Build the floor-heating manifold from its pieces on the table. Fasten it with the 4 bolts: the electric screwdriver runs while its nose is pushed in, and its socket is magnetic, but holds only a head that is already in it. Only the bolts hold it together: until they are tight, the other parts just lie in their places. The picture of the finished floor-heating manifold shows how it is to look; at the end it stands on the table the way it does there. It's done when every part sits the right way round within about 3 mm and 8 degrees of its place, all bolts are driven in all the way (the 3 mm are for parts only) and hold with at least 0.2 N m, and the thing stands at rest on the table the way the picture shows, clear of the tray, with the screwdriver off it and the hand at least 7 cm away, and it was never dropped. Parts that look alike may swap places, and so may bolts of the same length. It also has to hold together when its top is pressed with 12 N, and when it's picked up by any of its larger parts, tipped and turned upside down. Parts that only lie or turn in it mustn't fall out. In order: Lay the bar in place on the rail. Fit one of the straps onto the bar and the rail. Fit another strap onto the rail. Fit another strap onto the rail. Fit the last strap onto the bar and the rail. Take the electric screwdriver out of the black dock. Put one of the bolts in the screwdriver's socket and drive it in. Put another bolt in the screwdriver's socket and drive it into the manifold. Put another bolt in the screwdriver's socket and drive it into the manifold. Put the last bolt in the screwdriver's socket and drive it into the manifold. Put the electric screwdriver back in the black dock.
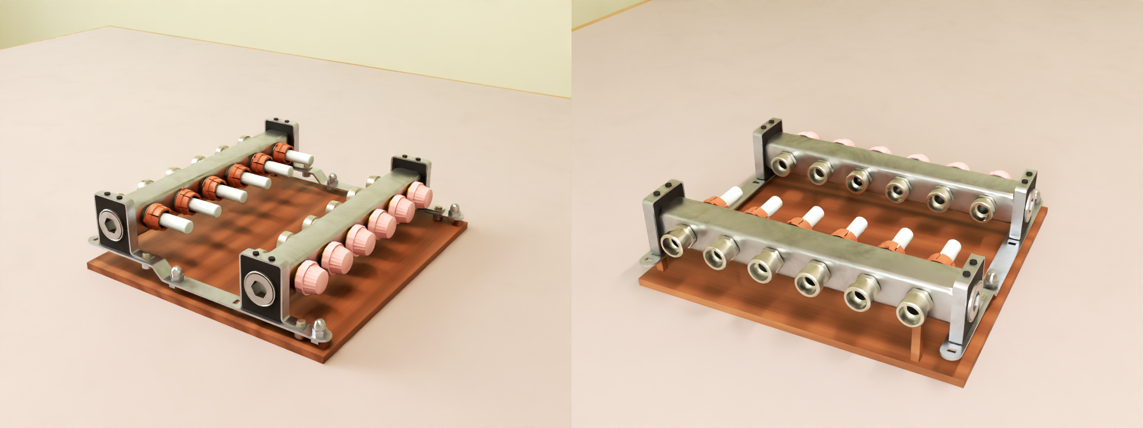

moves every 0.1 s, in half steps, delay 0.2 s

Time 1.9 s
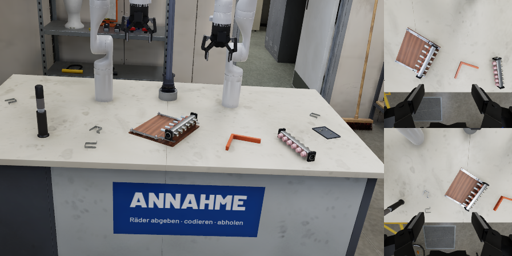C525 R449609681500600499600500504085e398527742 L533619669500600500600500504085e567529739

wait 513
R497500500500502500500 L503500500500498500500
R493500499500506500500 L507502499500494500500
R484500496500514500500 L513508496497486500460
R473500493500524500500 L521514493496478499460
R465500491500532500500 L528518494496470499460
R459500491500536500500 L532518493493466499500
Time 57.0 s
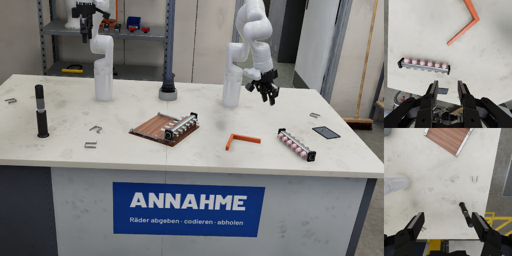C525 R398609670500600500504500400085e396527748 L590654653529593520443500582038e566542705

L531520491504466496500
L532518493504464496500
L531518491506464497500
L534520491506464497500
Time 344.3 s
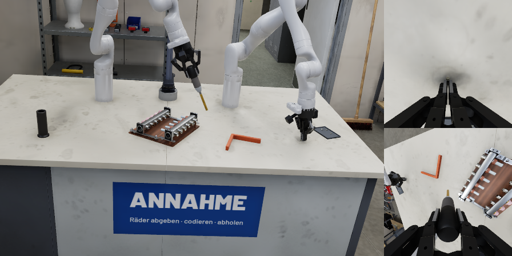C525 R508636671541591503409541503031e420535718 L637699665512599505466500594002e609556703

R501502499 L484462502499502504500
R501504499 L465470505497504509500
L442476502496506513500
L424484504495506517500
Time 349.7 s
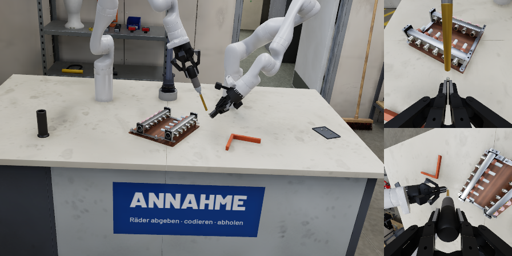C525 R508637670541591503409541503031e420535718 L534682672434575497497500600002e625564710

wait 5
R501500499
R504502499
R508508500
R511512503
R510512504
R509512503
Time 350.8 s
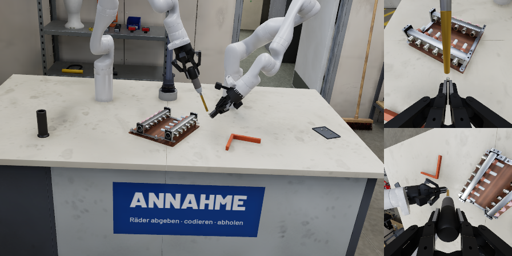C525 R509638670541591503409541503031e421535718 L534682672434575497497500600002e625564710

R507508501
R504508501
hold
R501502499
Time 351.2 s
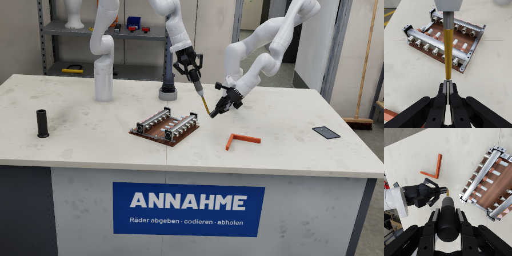C525 R511640671541591503409541503031e422536716 L534682672434575497497500600002e625564710

L499498501
hold
hold
hold
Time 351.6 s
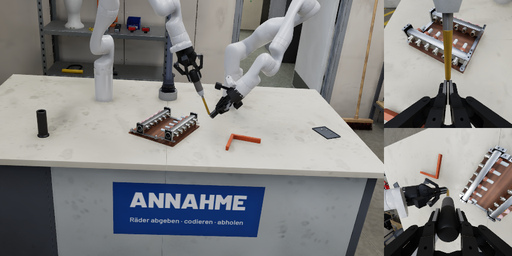C525 R511641671541591503409541503031e423536716 L534682672434575497497500600002e625563710

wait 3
R500498500501506499500
R500498500507516499500
R500498500511526500500
R501498499514530500500
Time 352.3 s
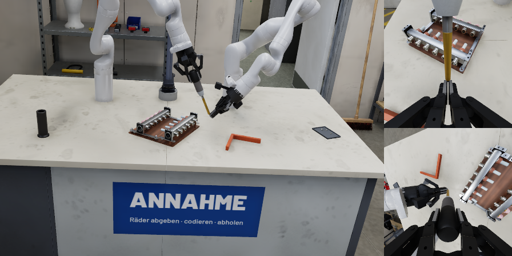C525 R511641671541591503409541504031e423537716 L534682672434575497496500600002e625563710

R501498501513530498500
R500498500513530498500
R501500501508524500500
R503502500501506499500
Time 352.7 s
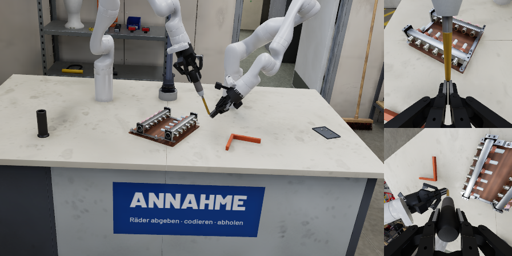C525 R511641671542591503412540526031e424536717 L534682672434575497496500600002e625563710

R503504500496492499500
hold
hold
hold
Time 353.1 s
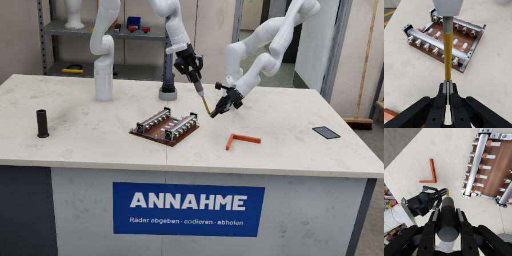C525 R511641671542591502414539533031e424536718 L534682672434575497496500600002e625563710

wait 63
L499498501500500500514
L497498500500500500508
hold
hold
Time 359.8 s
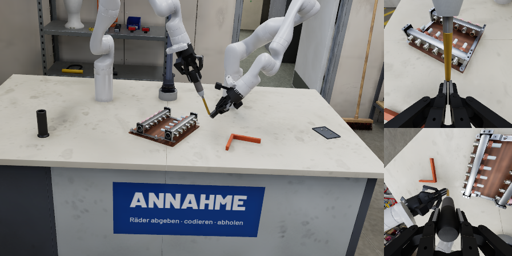C525 R511641671542591502414539532031e424536718 L534682672434575497496500600002e625563710

hold
L503502500
hold
R497496500 L508502500
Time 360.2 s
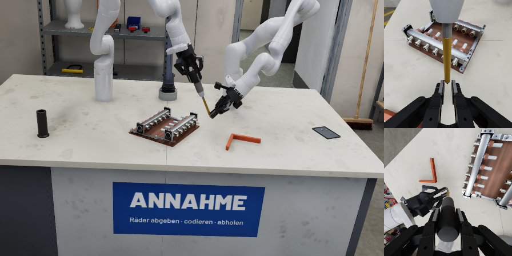C525 R512642671542591502414539532031e424536718 L534681672434575497496500600014e625563710

R493492501 L514502500
R480488512501504504500 L527498501
R466486526502510510500 L537488505500500500497
R451486544500516517500 L551484505499504496500
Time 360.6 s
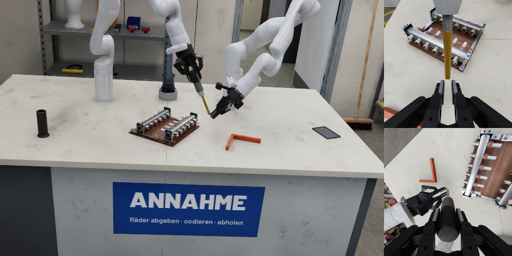C525 R511641671542591502414539532031e423536719 L536682672434575497496500600014e627564712

R438488557499522521500 L564488506500510492500
R430492563502524524500 L576496510500514486500
R430492566503524525500 L584502515500520480500
R429492567506524525500 L589506515500522477500
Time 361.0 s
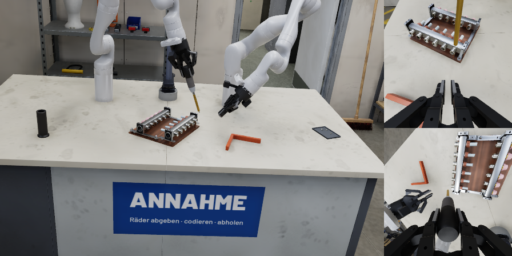C525 R501639679532595498414530542031e420532728 L546679673436577499499501600011e627560718

R430494569506526525500 L592508514498524476500
R430498566506526525500 L595508517498524476500e475474512
R437500562506522523500 L596508519498522476500
R452512549507518518500 L596506519495522476500
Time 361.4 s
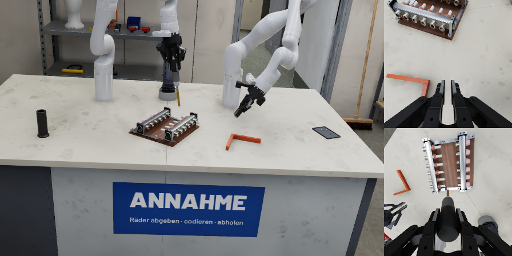C525 R487638693515599497420514558031e415529738 L564680676448585506514502599011e624555722

R471528533506512511500 L596506519495524476500
R486544517 L598506514494524475500
R494548506 L599506513493524476500
R499540501501500501500 L598506514491524477500
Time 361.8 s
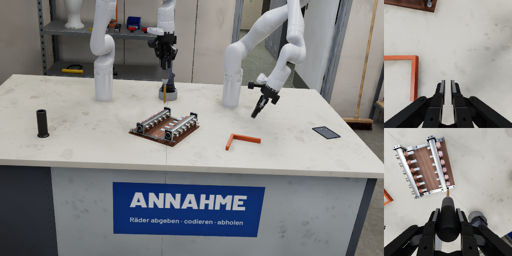C525 R477640704502600500427501568031e413529741 L584681680464593510530501595011e621551726

R499526501 L599506516491522477500
R500512500 L596506516490522479500
L596506516488522478500
L596508516488522478500
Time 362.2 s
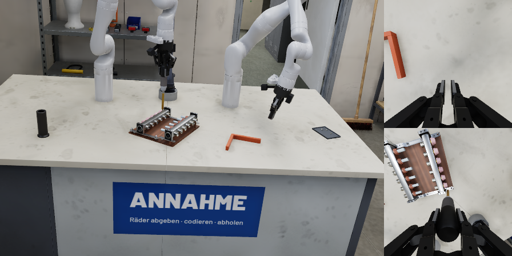C525 R476649704501600501427500569031e416529739 L604683683481598509546501589011e620549731

R500498500 L595510517487522479500
L596510516486522480500
L595508514486524480500
L595508514484524482500
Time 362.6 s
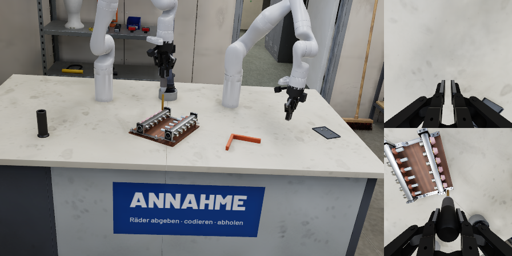C525 R476650704501600501427500569031e417530739 L625685686496600502560501580011e621547738

L592508514486522483500
L592506514483520483500
L593502513481522485500
L591506516483522486500
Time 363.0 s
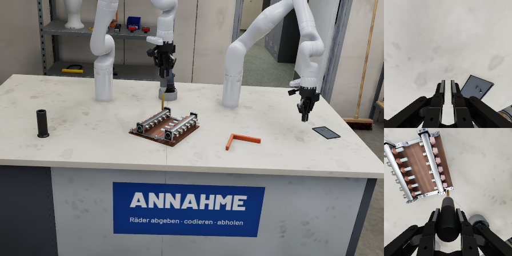C525 R476650704501600501427500569031e416529739 L645686689508599491572501569011e625548747

L582512510483520486500e539532563
L559520508487514490500e536534549
L535524507491508494500e531530531
L513524501496504496500e521522512
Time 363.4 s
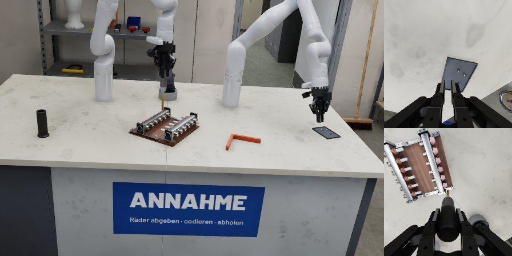C525 R476650704501600501427500569031e416529739 L663688692515596477582501557011e632553760

L506518503
L500510500
hold
hold
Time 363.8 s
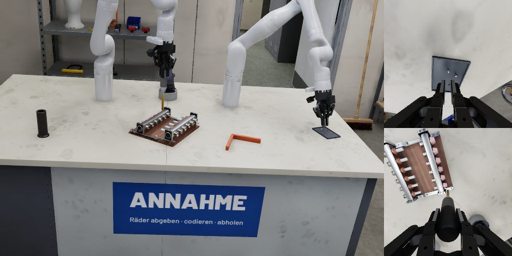C525 R476650705501600501427500569031e417529739 L668692693517595473585500553011e637559764

hold
hold
hold
hold
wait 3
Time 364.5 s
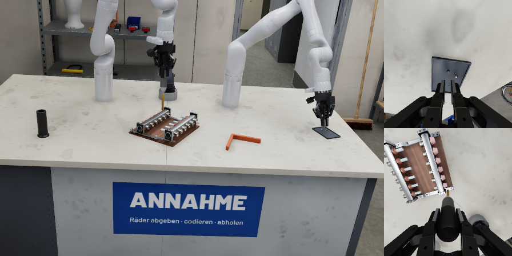C525 R476650704501600501427500569031e417530739 L668693693517595473584500554011e637558763

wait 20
R497502500
R497506500
R497510500
R497512500
R497512500
R499510501
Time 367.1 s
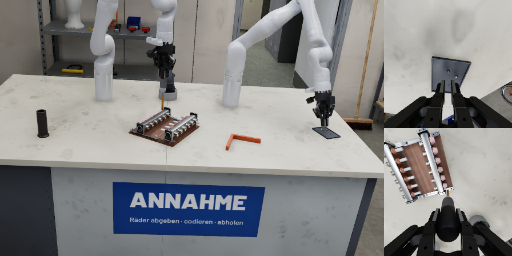C525 R476651704501600501427500569031e417530739 L668693693517595473584500554011e637558763

R500506500
R499504501
hold
hold
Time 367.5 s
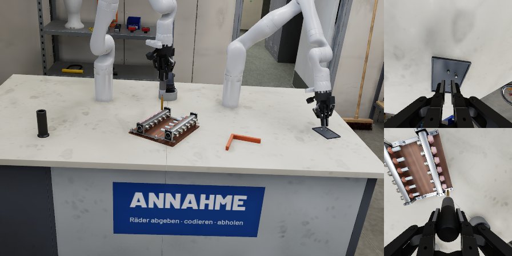C525 R475653705501600501427500569031e418530738 L668693693517595473584500554011e637558763

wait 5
R500500500
hold
R500500503
hold
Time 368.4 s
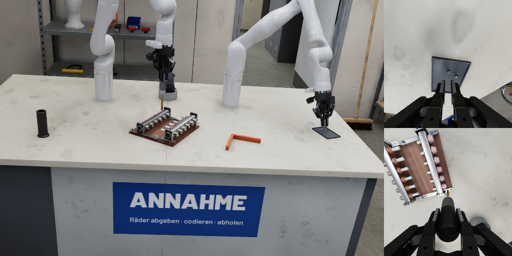C525 R475654705501600501427500569031e418530738 L668693693517595473584500554011e637558763

R499498501
R499500499
R499502499
hold
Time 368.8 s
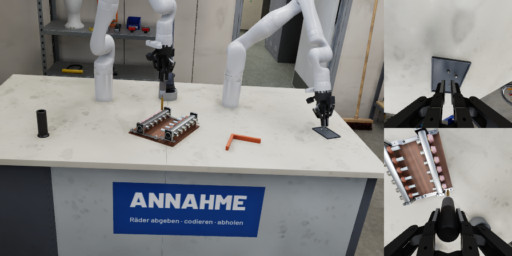C525 R475654705501600501427500569031e418530738 L668693693517595473584500554011e637558763

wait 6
R500502500
R500506500
R500508500
R500508500
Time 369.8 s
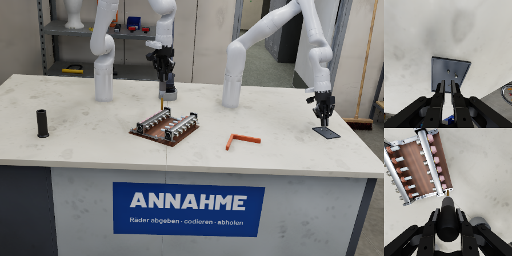C525 R475654705501600501427500569031e418530738 L668693693517595473584500554011e637558763

R500510500
R500512500
R499512501
R499512501
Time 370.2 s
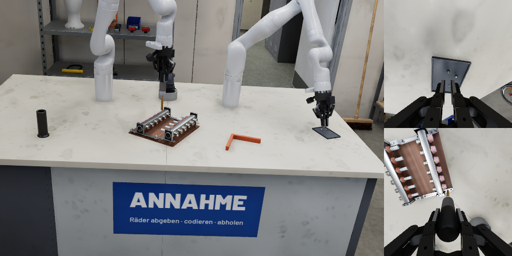C525 R475655705501600501427500569031e418530738 L668693693517595473584500554011e637558763

hold
R499512501
hold
hold
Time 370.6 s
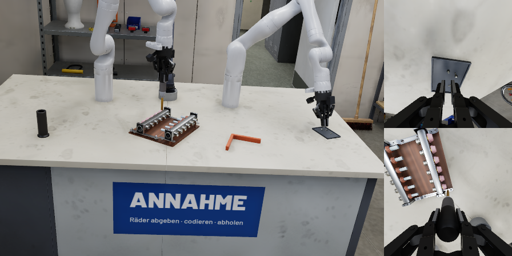C525 R475655705501600501427500569031e419530737 L668693693517595473584500554011e637558763

R499512501
hold
hold
hold
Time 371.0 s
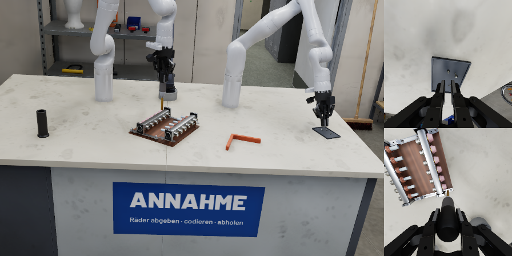C525 R475655705501600501427500569031e419530737 L668693693517595473584500554011e637558763

hold
hold
hold
hold
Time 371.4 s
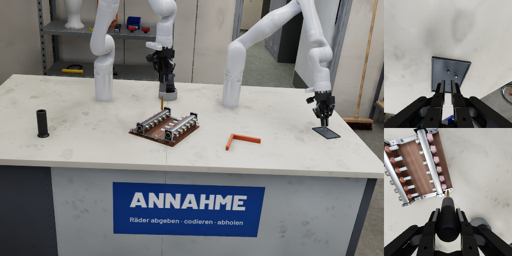C525 R475656705501600501427500569031e419530737 L668693693517595473584500554011e637558763

hold
R499510501
hold
hold
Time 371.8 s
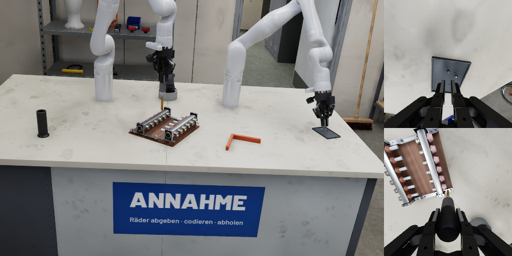C525 R475656705501600501427500569031e419530737 L668693693517595473584500554011e637558763

hold
hold
hold
hold
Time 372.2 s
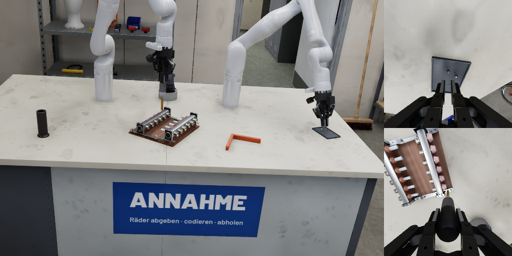C525 R475656705501600501427500569031e419530737 L668693693517595473584500554011e637558763

hold
hold
hold
hold
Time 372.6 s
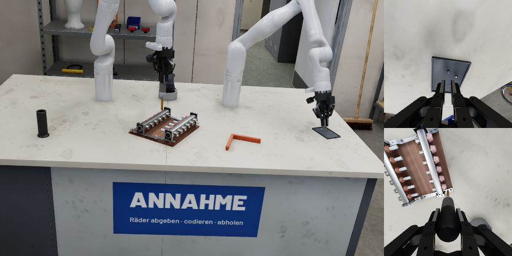C525 R475656705501600501427500569031e419530737 L668693693517595473584500554011e637558763

hold
hold
hold
hold
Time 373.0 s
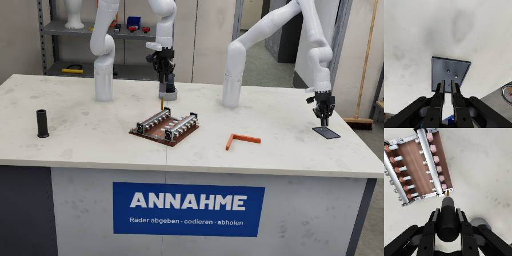C525 R475656705501600501427500569031e419530737 L668693693517595473584500554011e637558763

R500506500
R499504501
R499498501
R499492501
R497484500
R497472500
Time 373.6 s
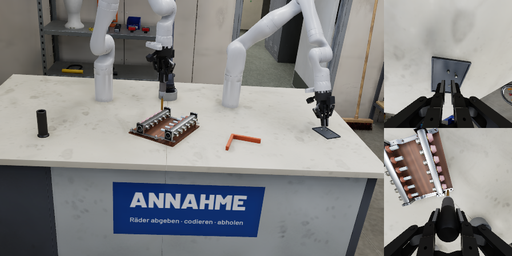C525 R475655705501600501427500569031e418530738 L668693693517595473584500554011e637558763

R499454499
R501446499
R504438499
R504440499499500501500
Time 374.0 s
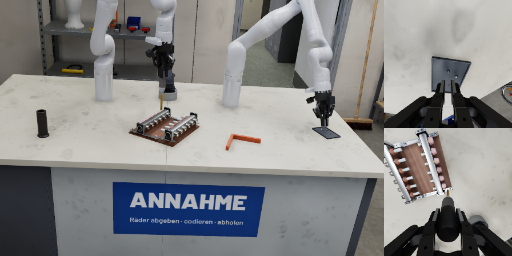C525 R475649705501600501427500569031e416529739 L668693693517595473584500554011e637558763

R504454499
R501474499
R501490499
hold
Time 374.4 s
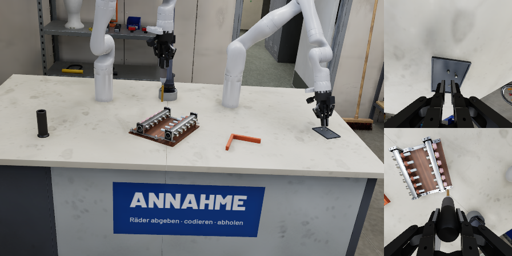C525 R475638705500600500427500569031e412528742 L668693693517595473584500554011e637558763

R500498500
hold
hold
hold
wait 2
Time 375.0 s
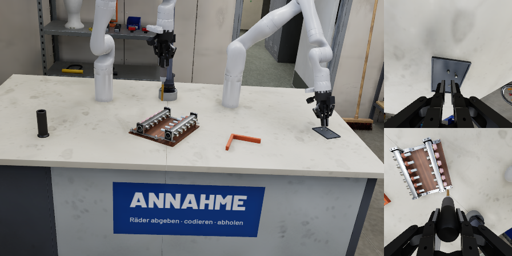C525 R475637705500600500427500569031e412528742 L668693693517595473584500554011e637558763

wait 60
L500502500500498500500
L500504500500496500500
L500508500500492500503
L501512501500488500500
L501516501500488500500
L501516501500492500495
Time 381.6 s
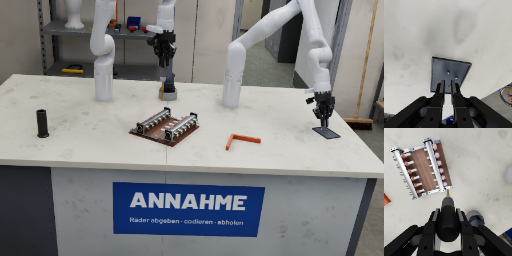C525 R475637705500600500427500569031e412528742 L668694693518595473583500556011e637558761

L500514500500496500500
L499512501
L499508501
L500506503
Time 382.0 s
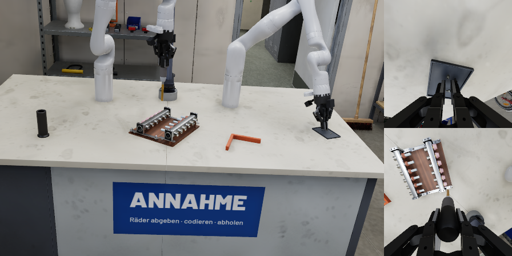C525 R475637705500600500427500569031e412528742 L668697693520595474579500561007e637558756

L501504499
hold
hold
hold
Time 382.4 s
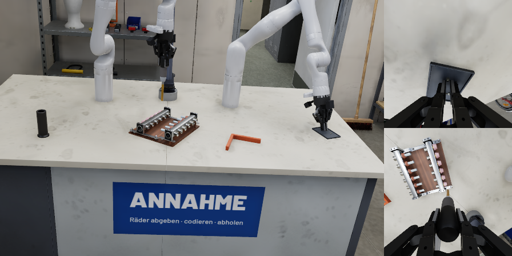C525 R475637705500600500427500569031e412528742 L668698693520595475579500561008e637558755

hold
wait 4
L500502500500500500495
hold
hold
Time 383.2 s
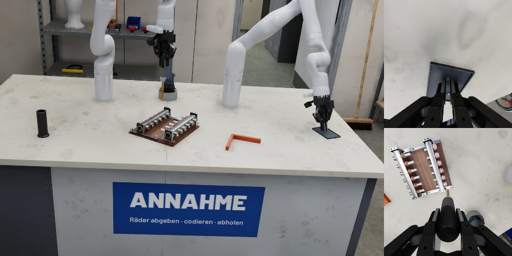C525 R475637705500600500427500569031e412528742 L668698693520595475579500561008e637558754

L500502500500500500494
hold
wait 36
R504498496499498499500 L500498500
R508498491499494496500 L500492500
